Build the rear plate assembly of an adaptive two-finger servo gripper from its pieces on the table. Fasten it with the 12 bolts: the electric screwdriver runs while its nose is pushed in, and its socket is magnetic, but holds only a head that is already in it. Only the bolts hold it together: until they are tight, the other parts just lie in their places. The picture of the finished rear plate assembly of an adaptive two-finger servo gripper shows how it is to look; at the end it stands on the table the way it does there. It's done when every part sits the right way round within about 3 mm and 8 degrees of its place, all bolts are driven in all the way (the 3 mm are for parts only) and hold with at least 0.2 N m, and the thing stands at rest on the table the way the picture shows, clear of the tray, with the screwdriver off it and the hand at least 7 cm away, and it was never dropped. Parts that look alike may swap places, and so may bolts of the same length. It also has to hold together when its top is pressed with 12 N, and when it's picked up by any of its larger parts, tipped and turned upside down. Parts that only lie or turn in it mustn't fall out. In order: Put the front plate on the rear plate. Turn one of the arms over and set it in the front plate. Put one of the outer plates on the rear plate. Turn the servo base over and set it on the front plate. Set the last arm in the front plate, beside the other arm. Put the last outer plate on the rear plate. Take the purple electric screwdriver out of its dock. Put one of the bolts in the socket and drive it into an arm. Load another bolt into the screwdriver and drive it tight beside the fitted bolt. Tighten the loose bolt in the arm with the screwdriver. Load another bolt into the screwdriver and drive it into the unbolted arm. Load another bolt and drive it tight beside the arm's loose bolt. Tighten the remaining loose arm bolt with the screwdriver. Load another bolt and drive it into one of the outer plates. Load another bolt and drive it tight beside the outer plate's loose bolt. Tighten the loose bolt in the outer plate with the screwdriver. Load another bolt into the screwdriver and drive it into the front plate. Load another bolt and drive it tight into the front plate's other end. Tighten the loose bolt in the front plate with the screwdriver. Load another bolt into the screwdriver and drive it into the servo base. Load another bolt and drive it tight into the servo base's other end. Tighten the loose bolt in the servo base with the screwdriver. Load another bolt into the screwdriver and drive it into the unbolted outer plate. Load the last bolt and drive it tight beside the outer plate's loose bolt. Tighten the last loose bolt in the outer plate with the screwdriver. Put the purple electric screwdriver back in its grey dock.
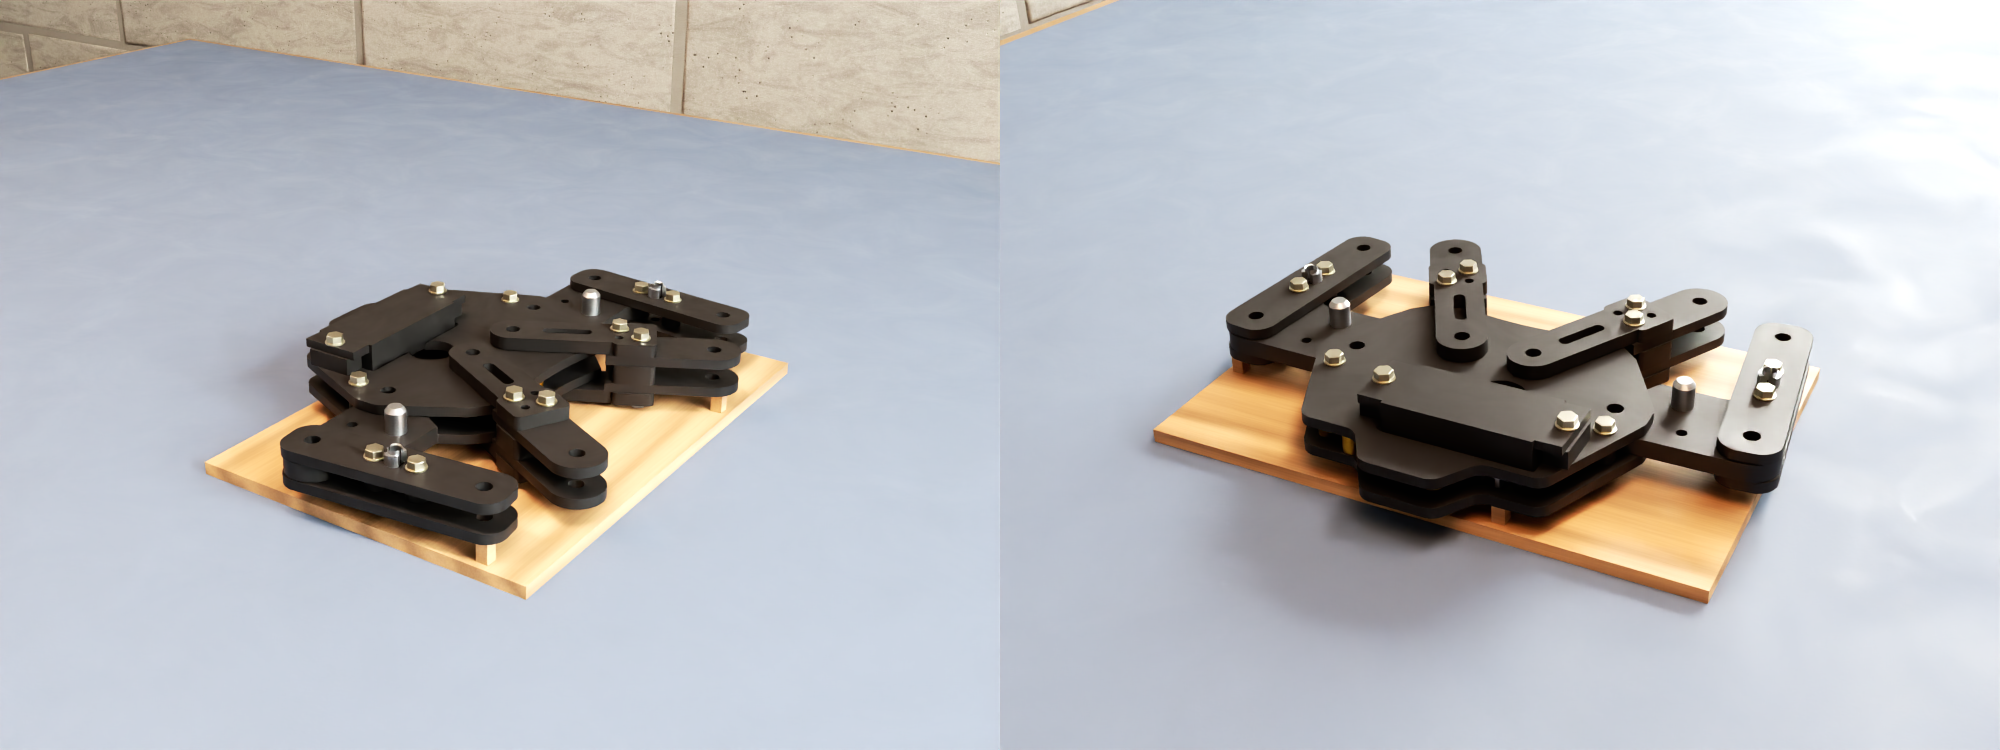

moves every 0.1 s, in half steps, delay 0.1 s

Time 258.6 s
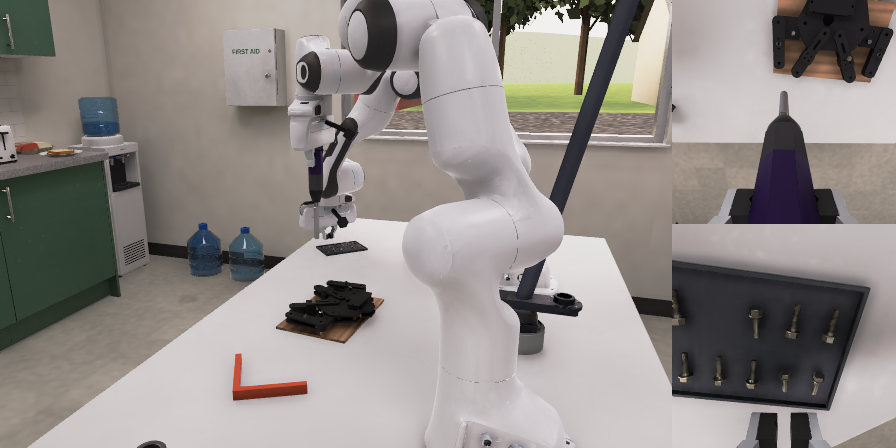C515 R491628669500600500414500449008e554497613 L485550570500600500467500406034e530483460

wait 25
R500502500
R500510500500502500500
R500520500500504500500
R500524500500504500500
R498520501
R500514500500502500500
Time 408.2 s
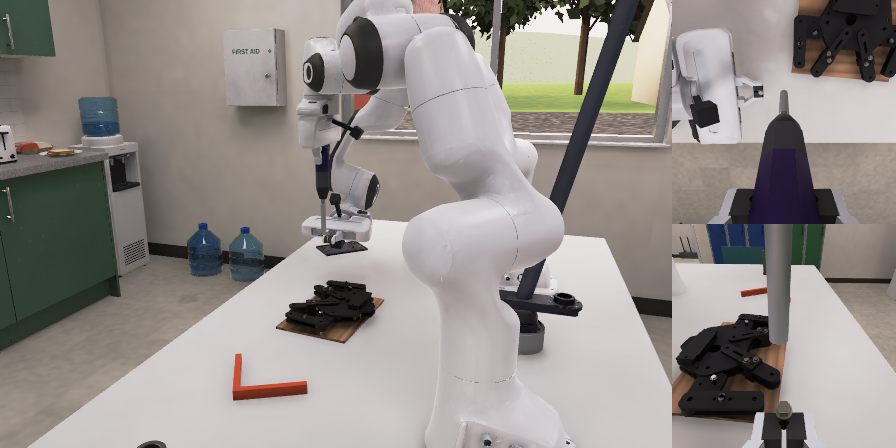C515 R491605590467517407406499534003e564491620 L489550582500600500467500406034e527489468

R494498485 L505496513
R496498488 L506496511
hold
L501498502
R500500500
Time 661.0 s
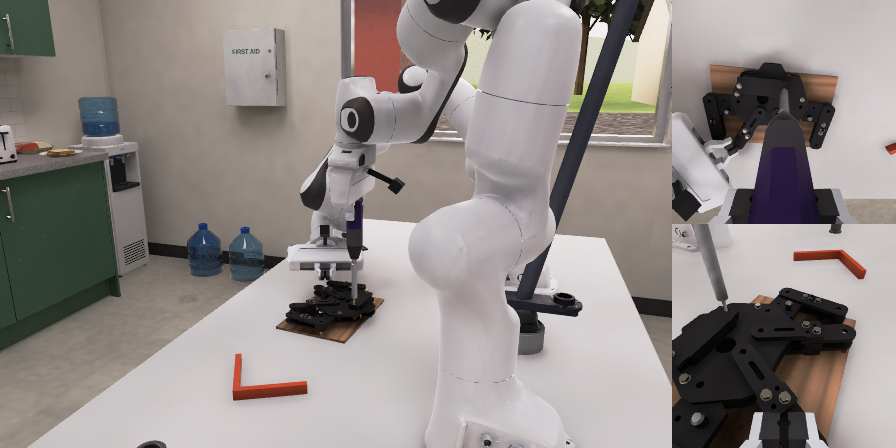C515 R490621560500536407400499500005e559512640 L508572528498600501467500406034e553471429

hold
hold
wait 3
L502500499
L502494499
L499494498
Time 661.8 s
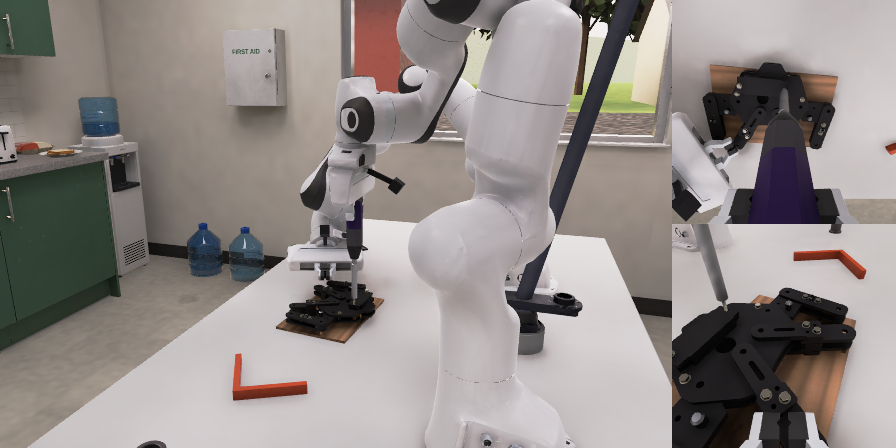C515 R490621560500536407400499500005e559512640 L508572528498600501467500406034e553471429

L499494498
hold
hold
L499500503
L499506503
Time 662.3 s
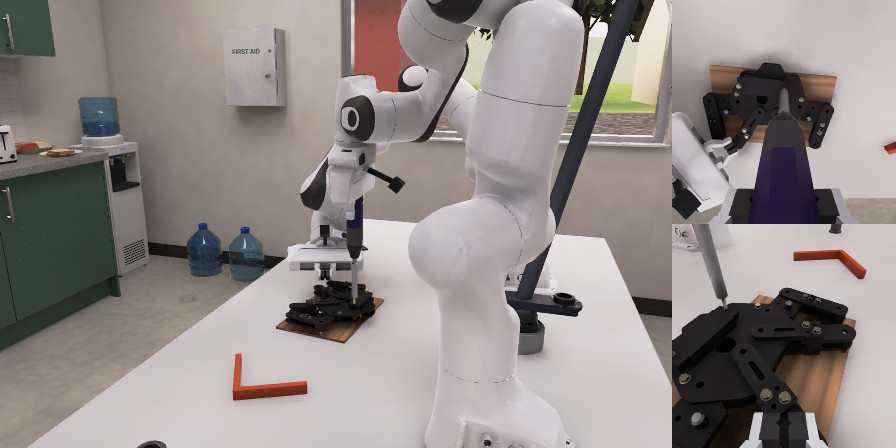C515 R490621560500536407400499500005e559512640 L508572527498600501467500406034e553471428

L500508500
hold
hold
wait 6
L500502500
L502496499
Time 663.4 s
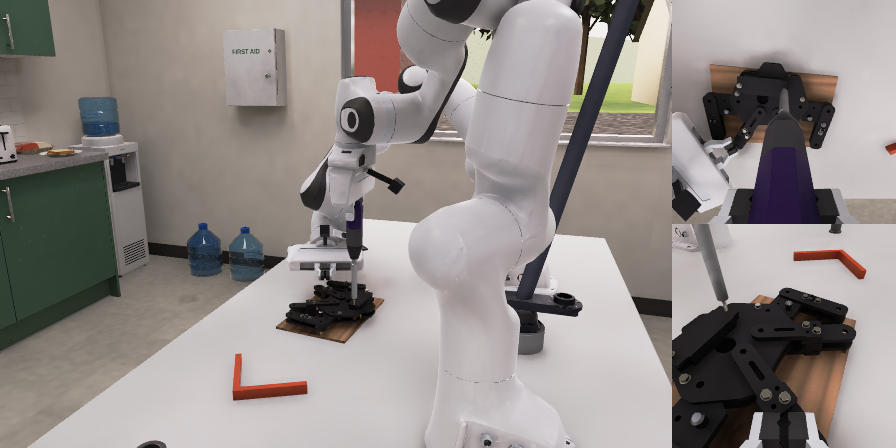C515 R490621560500536407400499500005e559512640 L508572528498600501467500406034e553471429

L502494499
L502494499
L500494500
hold
L498500501
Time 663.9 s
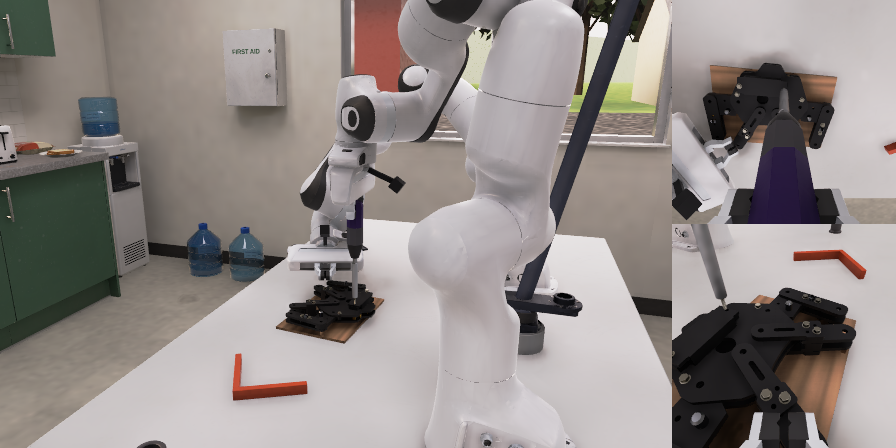C515 R490621560500536407400499500005e559512640 L508572528498600501467500406034e553471428

L497504499
L499508498
hold
hold
hold
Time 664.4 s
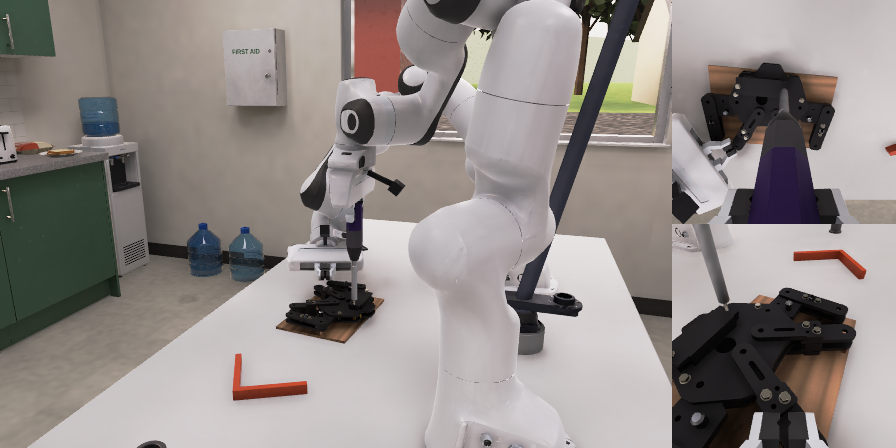C515 R490621560500536407400499500005e559512640 L508573527498600501467500406034e553471429

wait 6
L497498499
hold
L497502499
L500504500
L500506500
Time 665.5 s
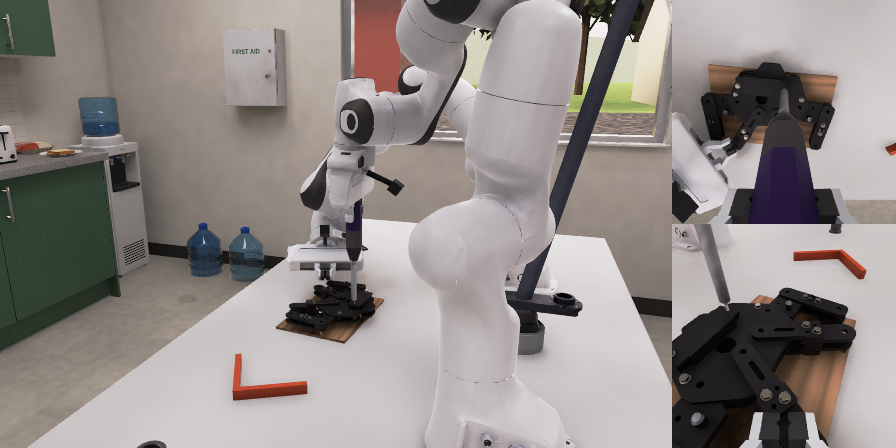C515 R490621560500536407400499500005e559512640 L507573527498600501467500406034e553471429

L500506500
hold
hold
hold
hold
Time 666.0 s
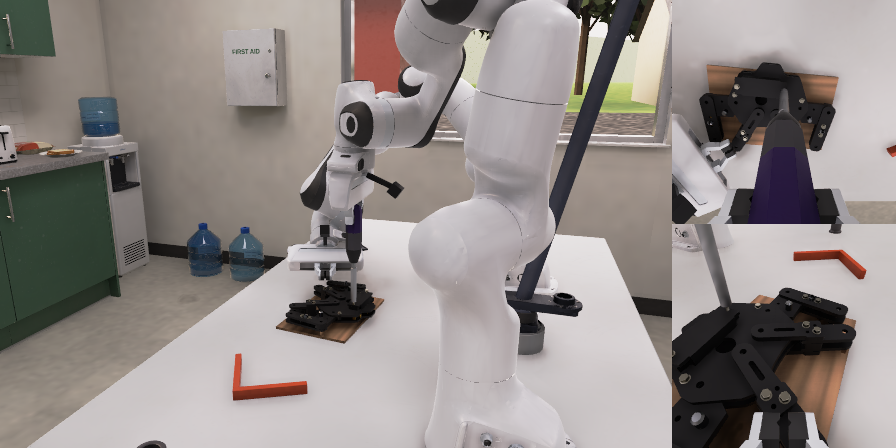C515 R490621560500536407400499500005e559512640 L507574527498600501467500406034e552471430

hold
hold
hold
hold
hold
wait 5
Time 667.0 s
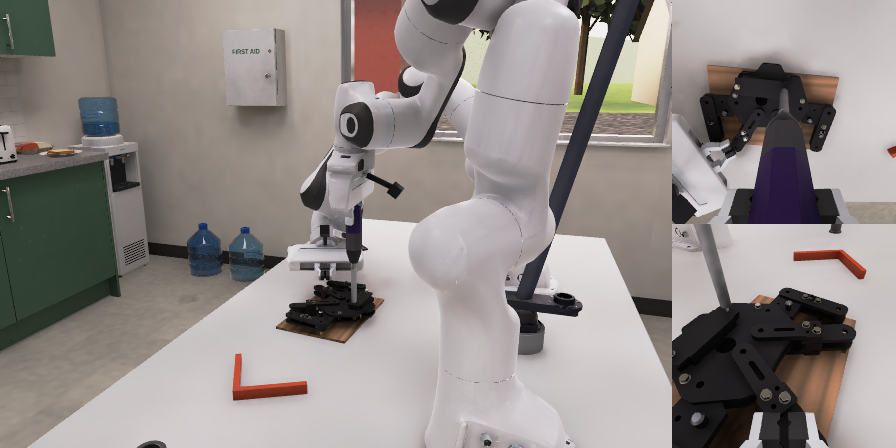C515 R490621560500536407400499500005e559512640 L507575527499600501467501406034e552471430

hold
L500496500
L500494500
L498494501
hold
L500500500
L500502500
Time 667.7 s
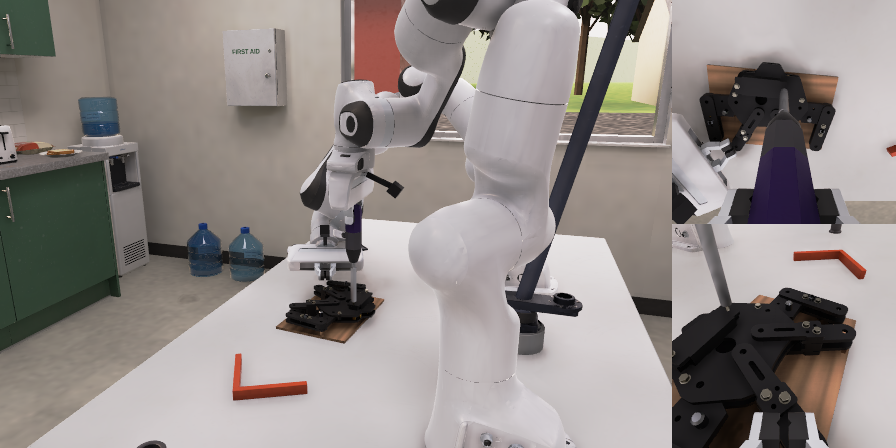C515 R490621560500536407400499500005e559512640 L507574527499600501467500406034e552471430

hold
hold
hold
hold
hold
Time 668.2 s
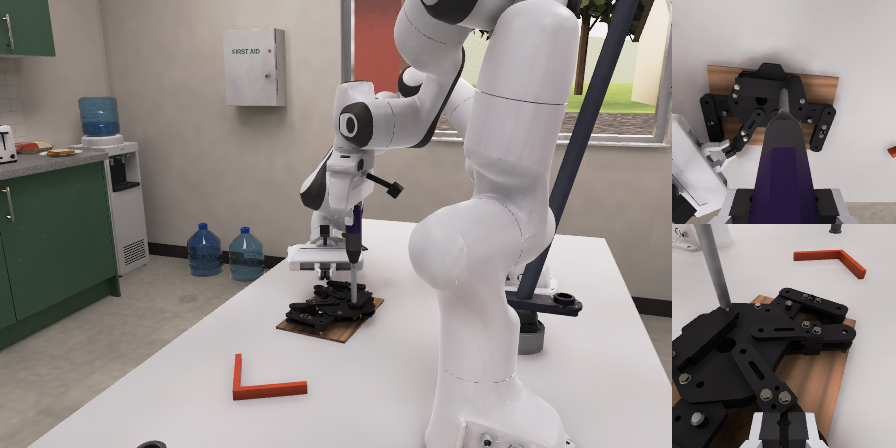C515 R490621560500536407400499500005e559512640 L507575527499600501467501406034e552471430

hold
hold
hold
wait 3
R500500500502500499500 L500500500
R500504500506500499500 L500504500
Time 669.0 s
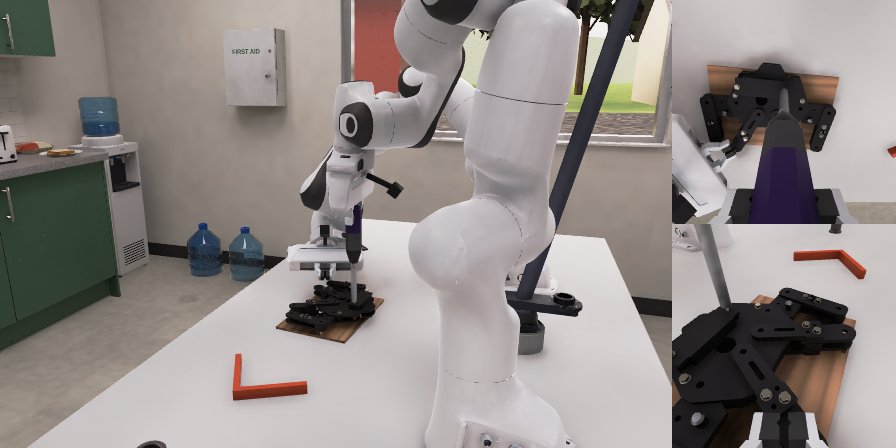C515 R490621560500536407400500500005e559512640 L507575527499600501467501406034e552471430

R500508500512500501500 L499506498
R500510500513500500500 L499510498
R498510501512500501500 L502512499
R501510502507500501500 L502510499
R503510501
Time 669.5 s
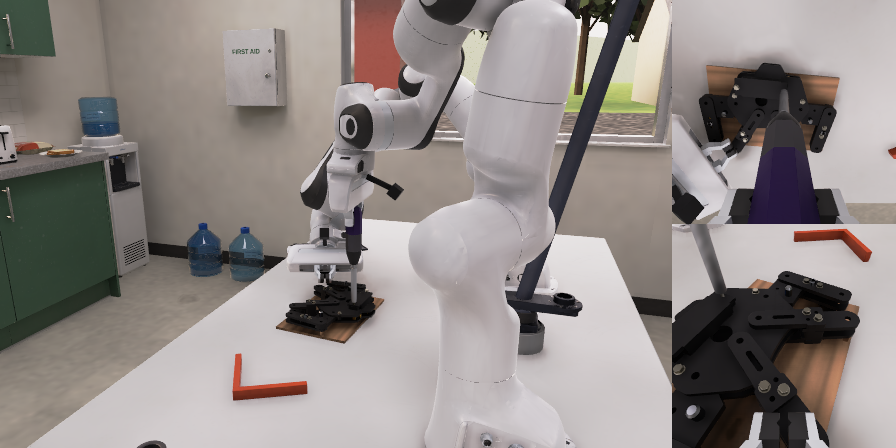C515 R490623560500544410400500500005e558509637 L507575528499600501467500406034e552471430

R500508500502500499500
hold
R500502500
hold
R500502500
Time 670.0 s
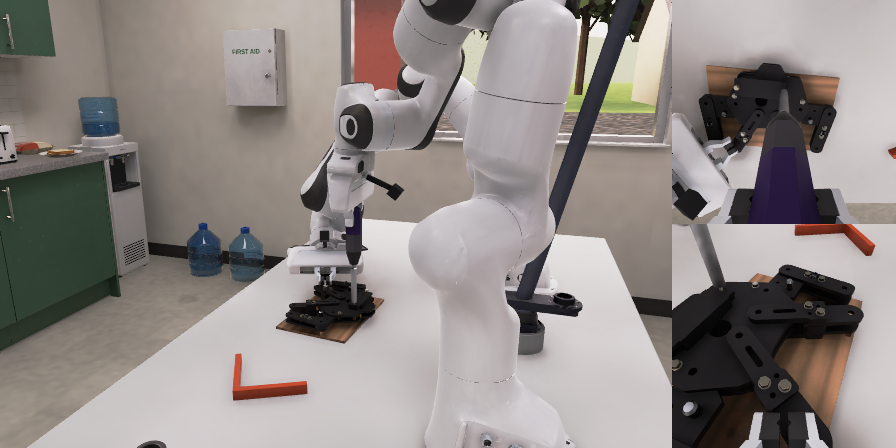C515 R490624560500545411400500500005e557510637 L507575528499600501467500406034e552471430

hold
R500502500
R500502500
R500502500
R500502500
